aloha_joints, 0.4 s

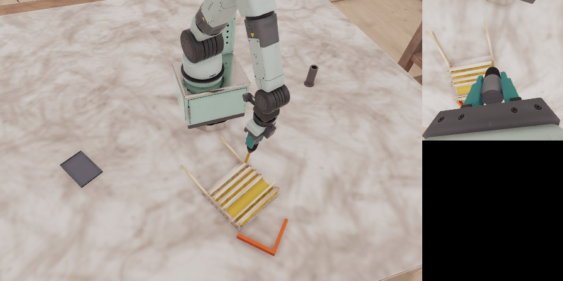R joints -16 26 0 128 -2 34 -8, 324 54 195, -14 -6 -99, -43 90 1, 36. Camera 901 -280 1010, -59 19 -78, 30 95 0
[-0.273, 0.459, -0.007, 2.236, -0.033, 0.599, -0.148, 0.38]

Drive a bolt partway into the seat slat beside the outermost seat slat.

[-0.302, 0.556, -0.016, 2.078, -0.047, 0.786, -0.118, 0.00]
